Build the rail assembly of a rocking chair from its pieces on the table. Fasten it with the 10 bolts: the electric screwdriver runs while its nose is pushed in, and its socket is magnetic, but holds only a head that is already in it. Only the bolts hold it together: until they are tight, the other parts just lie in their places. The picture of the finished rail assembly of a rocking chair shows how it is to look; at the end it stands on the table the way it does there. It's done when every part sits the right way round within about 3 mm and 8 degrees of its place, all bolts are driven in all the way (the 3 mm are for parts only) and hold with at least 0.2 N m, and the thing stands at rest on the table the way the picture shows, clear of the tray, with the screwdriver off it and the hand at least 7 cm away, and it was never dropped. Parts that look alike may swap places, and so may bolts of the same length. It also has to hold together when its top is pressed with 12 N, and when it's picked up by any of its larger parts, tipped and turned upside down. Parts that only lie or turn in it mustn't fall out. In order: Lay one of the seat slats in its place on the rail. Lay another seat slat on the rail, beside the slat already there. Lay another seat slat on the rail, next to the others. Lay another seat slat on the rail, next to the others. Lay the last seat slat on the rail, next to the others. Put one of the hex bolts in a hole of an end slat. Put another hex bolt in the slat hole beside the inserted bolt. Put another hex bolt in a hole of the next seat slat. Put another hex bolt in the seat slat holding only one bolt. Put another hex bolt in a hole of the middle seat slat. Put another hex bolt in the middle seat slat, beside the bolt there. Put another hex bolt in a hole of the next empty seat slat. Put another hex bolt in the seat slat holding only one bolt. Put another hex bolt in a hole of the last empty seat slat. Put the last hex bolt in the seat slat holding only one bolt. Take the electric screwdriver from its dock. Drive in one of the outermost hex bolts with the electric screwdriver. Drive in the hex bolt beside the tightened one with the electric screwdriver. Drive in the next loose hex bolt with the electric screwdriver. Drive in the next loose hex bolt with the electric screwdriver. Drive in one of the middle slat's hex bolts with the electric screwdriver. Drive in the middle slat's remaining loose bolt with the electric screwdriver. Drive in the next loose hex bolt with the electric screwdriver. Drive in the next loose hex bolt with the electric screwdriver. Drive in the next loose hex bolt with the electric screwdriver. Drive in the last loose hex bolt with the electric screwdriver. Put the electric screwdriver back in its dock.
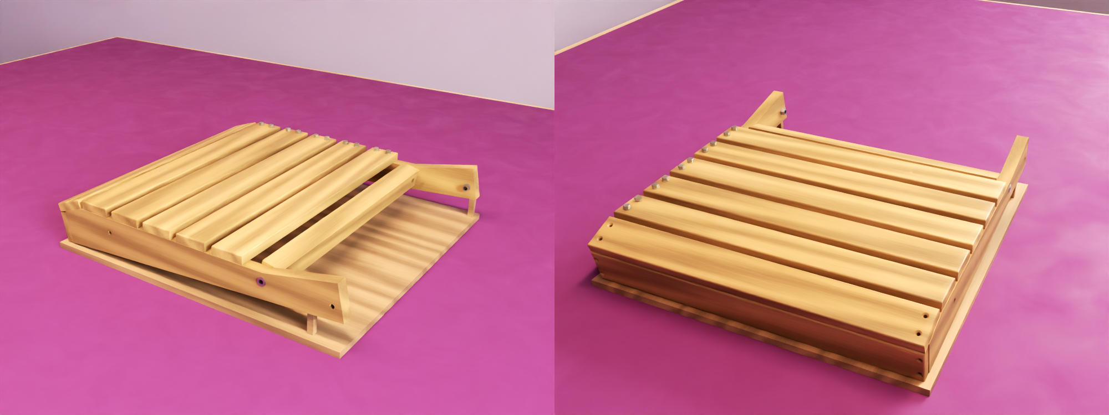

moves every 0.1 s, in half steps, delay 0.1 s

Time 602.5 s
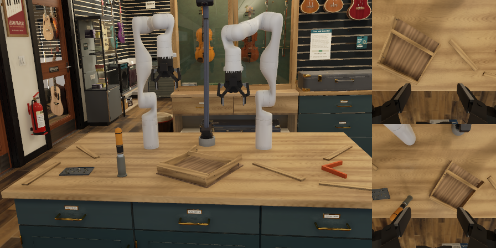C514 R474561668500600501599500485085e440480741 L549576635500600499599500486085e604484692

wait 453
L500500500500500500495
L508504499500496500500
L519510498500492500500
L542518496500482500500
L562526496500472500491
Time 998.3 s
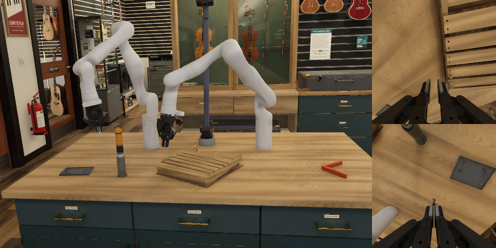C514 R384610675512599509406514469002e416487716 L465626662482598489566504425014e551517661

R546488506494462496500 L462486541480524524500
R544492506496462495500 L463484539478524525500
R547492507496462495500 L467484534479522522500
R548492505496462495500 L475486528483516516500
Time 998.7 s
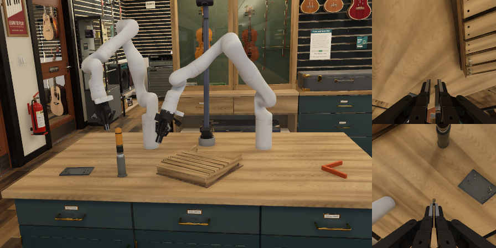C514 R393608676512599508418514444002e422484722 L457623671462591480551503414014e552510670

R547492503496464495500 L483490521488510512500
R547494501495464494500 L491496510494506507500
R547494503497462493500
R548496500496462491500
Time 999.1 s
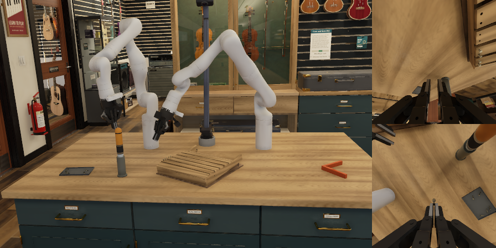C514 R405606676513599508440515421002e426482727 L454621675455586477545500411014e552505677

R548498500498464490500 L499500498
R548502498498464490500
R548504498497464488500
R547508497497464488500
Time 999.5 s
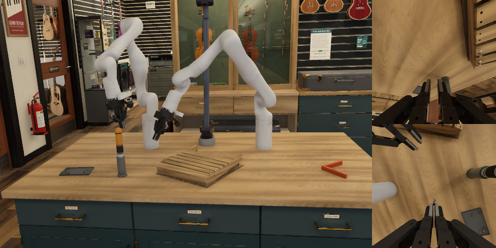C514 R414606676517598510462516409002e427482728 L454621675455586477545500411014e552505677

R547512497498464486500
R546514495498464486500
R546518495497466484500
R547524492496466482500
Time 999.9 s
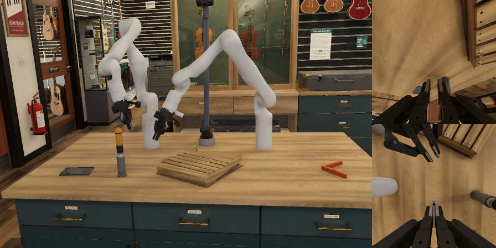C514 R425610674524596514492516402002e424483724 L454621675455586477545500411014e552506677

R547528492496468482500
R547534492495468480500
R546538490495468478500
R543544489495470478500
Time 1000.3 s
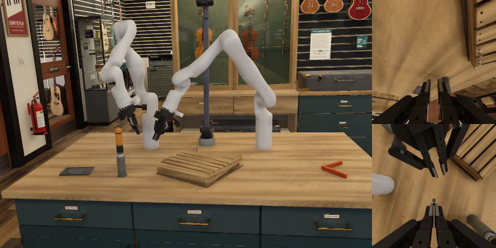C514 R434616673532593518515514402002e420486718 L454621675455586477545500411014e552506677

R542548490492470477500e461530443
R542550490494472476500
R540548491495474478500
R530536493495482485500
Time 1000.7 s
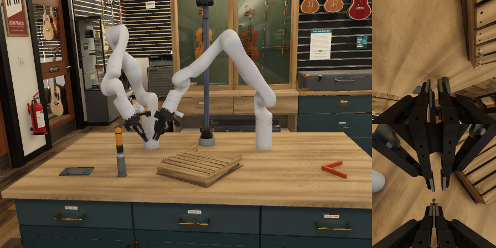C514 R444626670543587522537506407002e411492705 L454621675455586477545500411014e552506677

R518524496495488489500
R509510496498494495500
R504504498
hold
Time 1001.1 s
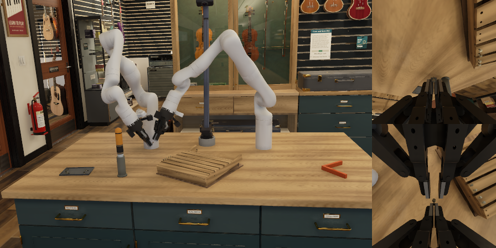C514 R447630669547585524545501411002e405498698 L454621675455586477545500411014e552506677

hold
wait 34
L498502501
L497508499
L495514498
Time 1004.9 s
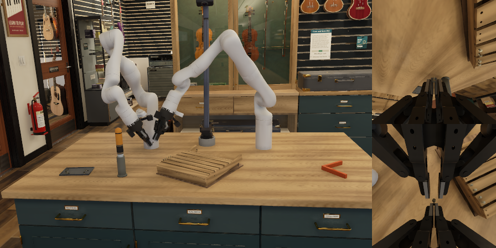C514 R447630669547585524545501410002e405498698 L454622675455586477545500411014e552506677

L494516496
L495514498
L495512498
L496508500
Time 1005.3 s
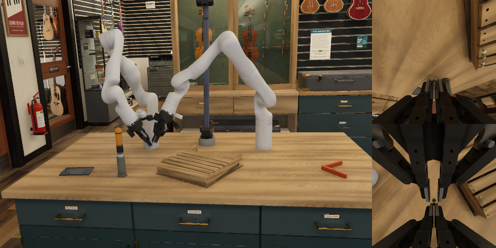C514 R447630669547585524545501410002e405498698 L453625674455586477545500411014e550507677

L497504499
L499502498
hold
L500500500500500500492
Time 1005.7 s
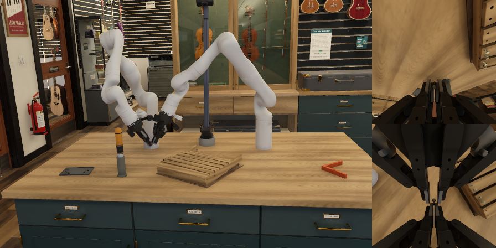C514 R447630669547585524545501410002e405498698 L452626674455586477545500411014e549508676

L500500500
hold
hold
hold
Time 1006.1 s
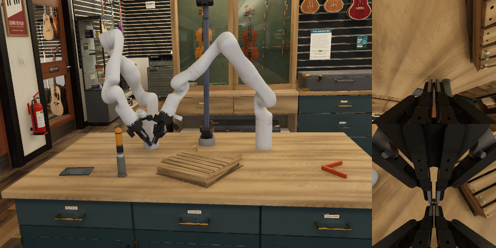C514 R447630669547585524545501410002e405498698 L452626674455586477545500411006e549508676

L500500500500500500497
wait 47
R500500500500500500514
R500500500500500500508
hold
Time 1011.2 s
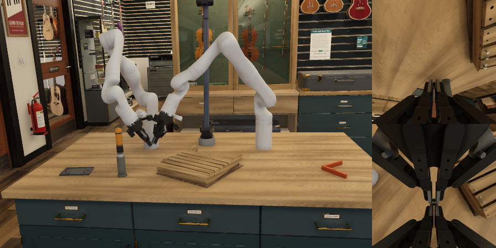C514 R447630669547585524545501410002e405498698 L452626674455586477545500411006e549508676

hold
hold
hold
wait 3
R494490496
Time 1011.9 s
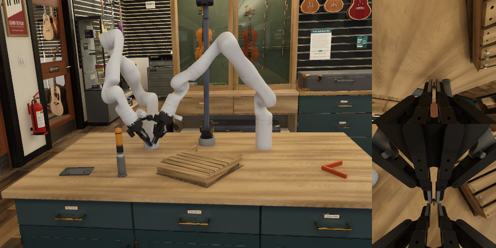C514 R447630669547585524545501410014e405498698 L452626674455586477545500411006e549508676

R486476493500500500496
R476452491502506504500 L505490502
R471432493505516506500 L511478504502500499500e518492492
R468418497509526509500 L524464496506494495500e533496470
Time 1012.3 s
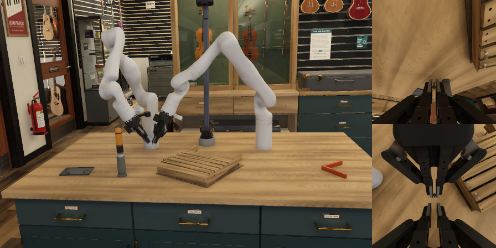C514 R444623668546586523542502409010e406495702 L453625674455586477545500411006e549508676

R469418505511532510500 L538464483514486487500
R472420506511534510500 L545474473520480480500
R473422503512536512500 L546490471522478477500
R474428501512536512500 L548508470523476474500
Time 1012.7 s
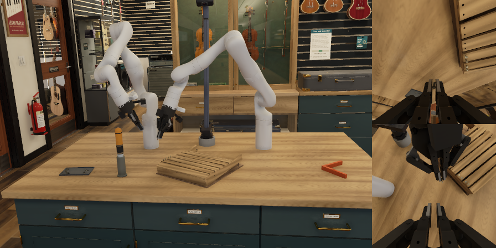C514 R436604669544588518516513402010e417486718 L462618669468593483556505417006e557508668

R473436499511536510500 L548516470522474475500
R472446501513536510500 L546524471521474473500
R472452501513536510500 L545530469519476474500
R472458501511536510500 L543538470515478476500
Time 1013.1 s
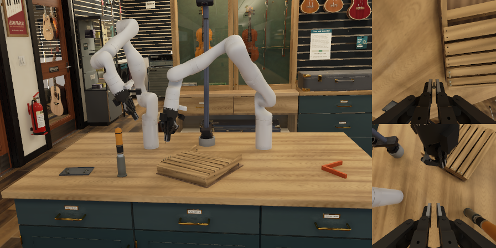C514 R430592669541590514488521403010e423483725 L472622663487599493571504430006e555515661

R472462501510536509500 L538544477512480477500
R475464502510536509500 L525540487508486483500
R476468500510536509500 L512532492
R476474500510536507500 L505524496501498497500
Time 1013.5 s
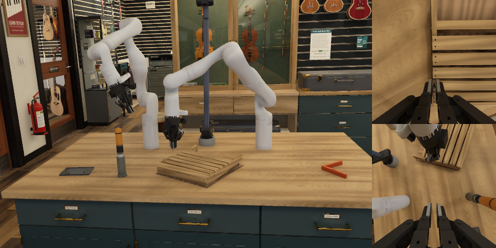C514 R425585670539592511465525410010e425482728 L477630659499600499578500437006e552520657

R475480498510538507500 L503520497
R475484498510538507500 L502512499
R475486498510536507500
R475490498511536506500
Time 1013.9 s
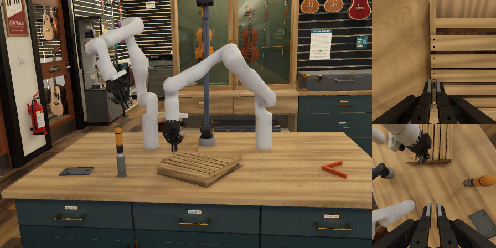C514 R420581670537593507441529425010e427482731 L478633659499600499578500438006e551522656

R475492498510538507500
R475498498509538505500
R473498499509538505500
R475502498509538505500
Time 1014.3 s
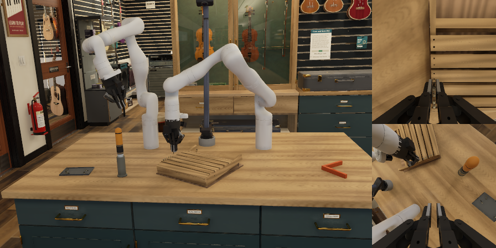C514 R414579670534594503421531446010e428482731 L478633659499600499578500438006e551522656

R474502496509538505500
R476504495508536503500
R476506495508536503500
R474506496508538503500
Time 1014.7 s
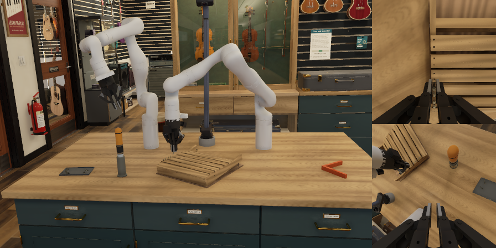C514 R409580670532595500409531472010e427482731 L478633659499600499578500438006e551522656

R474506496510538502500
R473506494510538502500
R475508494508538503500
R476510495508538503500
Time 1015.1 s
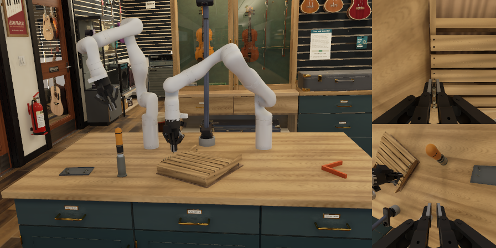C514 R404581669531595498405531500010e426482729 L478633659499600499578500438006e551522656

R476512495510538502500
R476512495509538500500
R475512494507538501500
R475514494507538501500
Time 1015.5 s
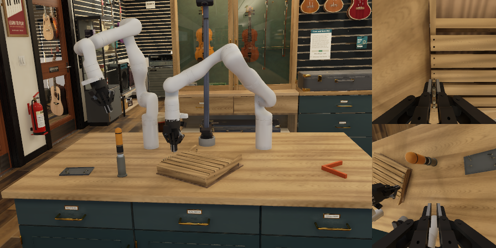C514 R399583668529596496409529529010e425482728 L478633659499600499578500438006e551522656

R476516491509536500500
R476518491509538500500
R476518491507538501500
R477520493507538501500
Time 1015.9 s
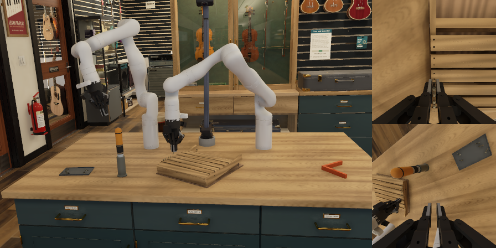C514 R394587666527596494420526555010e423483725 L478633659499600499578500438006e551522656

R478524490508538499500
R478528490508538499500
R474530490508538499500
R475532489508538499500
